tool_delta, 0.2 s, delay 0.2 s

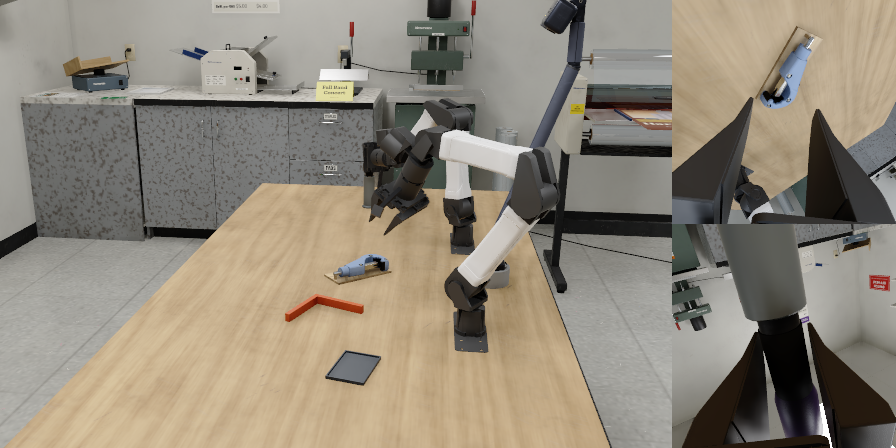R 115 556 2429, -31 16 94, -95 0 -32, 35. L 100 494 1579, -28 83 49, -68 -53 50, 45. Camera 693, 0 30 95, 100 0 0

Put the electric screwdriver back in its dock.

R504499491502501500516
